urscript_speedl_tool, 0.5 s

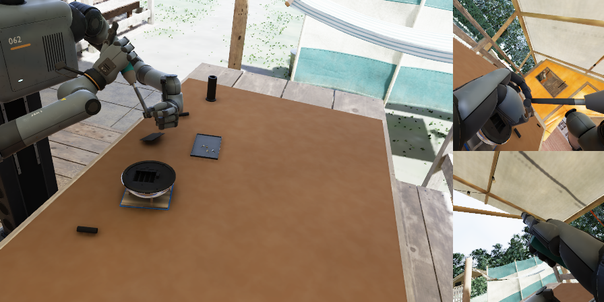R -257 368 1070, 26 1 96, 63 -76 -16, 0, tips 71 94 78, 24 40 87, 6 34 79, -12 30 73. L -171 513 924, -64 -11 -76, -77 18 61, 0, tips 18 -40 107, 24 -51 109, 6 -45 65, -13 -42 58. Base. Camera 1478, 6 55 83, 99 -10 0

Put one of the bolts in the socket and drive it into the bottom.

speedl(in_tool([0.000, 0.000, 0.000, 0.00, 0.00, 0.00]), a=5) # right
rq_move(255) # right
set_thumb([0.000, 0.000, 0.000]) # right
set_index([0.000, 0.000, 0.000]) # right
set_middle([0.000, 0.000, 0.000]) # right
set_ring([0.000, 0.000, 0.000]) # right
speedl(in_tool([0.001, -0.001, 0.000, 0.48, 0.31, 0.03]), a=5) # left
rq_move(255) # left
set_thumb([0.000, 0.000, 0.000]) # left
set_index([0.000, 0.000, 0.000]) # left
set_middle([0.000, 0.000, 0.000]) # left
set_ring([0.000, 0.000, 0.000]) # left
set_base([0.000, 0.000, 0.000])
